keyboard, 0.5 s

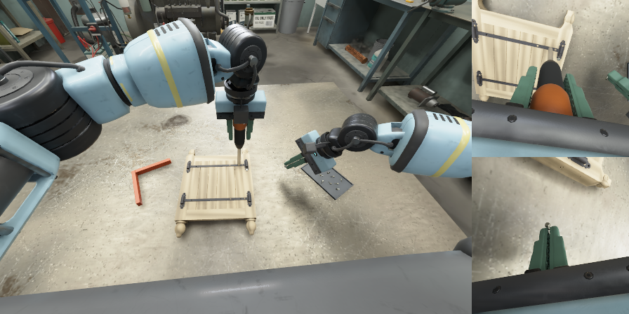R 174 445 319, -51 84 17, -46 -43 77, 2. L 10 330 338, 0 100 1, 100 0 2, 37. Base. Head -5 52. Camera 1270, 0 79 62, 100 0 0

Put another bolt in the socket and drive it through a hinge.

R> a57 r13 s18 k22 e15 j21 x2 L> x37
